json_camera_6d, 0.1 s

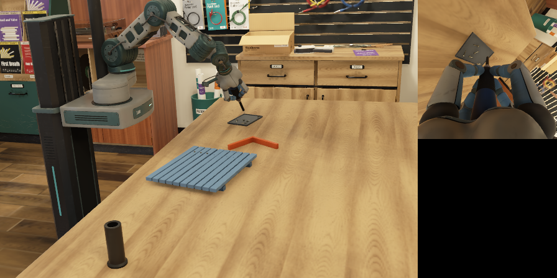R 111 -193 2085, 30 49 82, 41 -84 35, 24, tips 0 -22 155, 20 0 155, 0 21 155, -21 0 155. Base. Camera 1400, -5 -94 -32
{"arm": {"position": [0.111, -0.193, 2.085], "rotation": [-0.861, -0.234, 0.451, 0.413, -0.840, 0.351], "gripper": 0.024, "thumb": [0.000, -0.022, 0.155], "index": [0.020, 0.000, 0.155], "middle": [0.000, 0.021, 0.155], "ring": [-0.021, 0.000, 0.155]}, "base": [0.000, 0.000, 0.000]}

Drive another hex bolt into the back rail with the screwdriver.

{"arm": {"position": [0.104, -0.198, 2.051], "rotation": [-0.889, -0.172, 0.425, 0.370, -0.816, 0.445], "gripper": 0.010, "thumb": [-0.001, -0.003, 0.145], "index": [-0.007, 0.001, 0.139], "middle": [-0.006, -0.011, 0.135], "ring": [0.013, 0.001, 0.131]}, "base": [0.000, 0.000, 0.000]}
